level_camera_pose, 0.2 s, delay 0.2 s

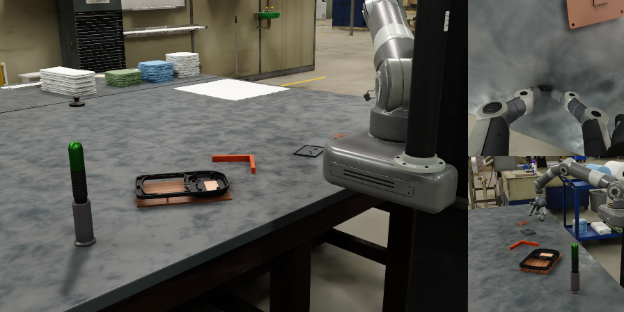R 537 512 1829, -2 100 -3, 39 4 92, 14, tips 0 -20 176, 30 124 157, 0 18 178, -30 124 157. Base. Camera 542, 0 30 95, 100 1 0
R634628707498600497539504592014t500500500i500500500m500500500r500500500 B500500500

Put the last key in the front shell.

R634629707498600497539504592014
